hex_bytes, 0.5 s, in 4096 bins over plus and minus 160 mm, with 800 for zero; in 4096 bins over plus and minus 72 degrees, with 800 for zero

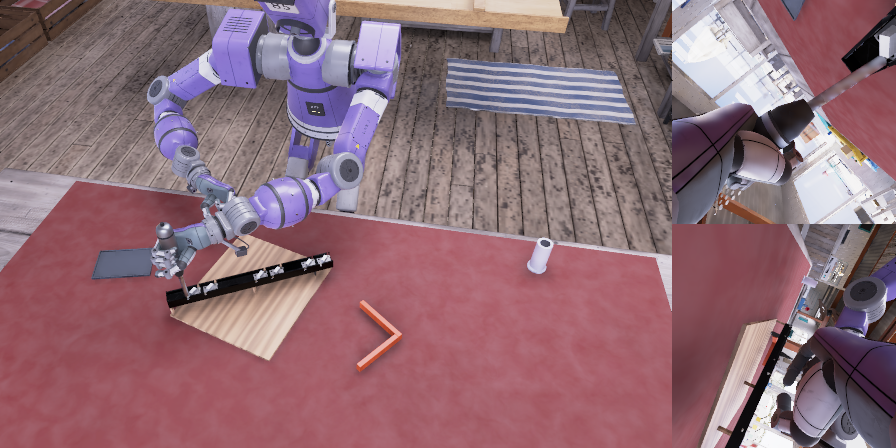R -308 1001 1030, 5 25 -97, 100 0 5, 3, tips 17 34 106, 18 60 107, 7 43 74, -10 40 66. L -384 889 758, -36 4 -93, 93 -10 -36, 0, tips 36 -63 103, 20 -36 70, 5 -35 69, -9 -32 63. Base. Camera 1082, 0 70 72, 100 1 0

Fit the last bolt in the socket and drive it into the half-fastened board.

800800800800800800F9380080080080080080080080080080080080084984585380784D7BEFFF800800800800800800800800800800800800800800800
